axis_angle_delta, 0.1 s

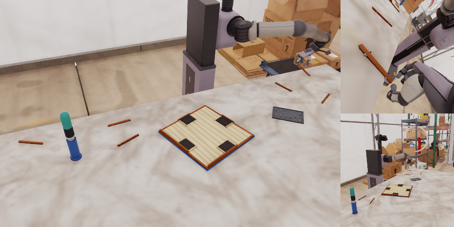R 493 -234 9, 0 2 -100, -96 27 1, 10, tips 15 24 90, 15 56 92, 5 37 62, -8 34 55. Base. Camera -863 -1484 914, 28 74 -61, 93 -36 0

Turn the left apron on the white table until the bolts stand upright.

position: -0.1 -0.8 -1.0; rotation: 0.01 0.06 -1.00 0.7; gripper: 1.0; thumb: 0.0 0.0 0.0; middle: 0.0 0.0 0.0; ring: 0.0 0.0 0.0
base: 0.0 0.0 0.0
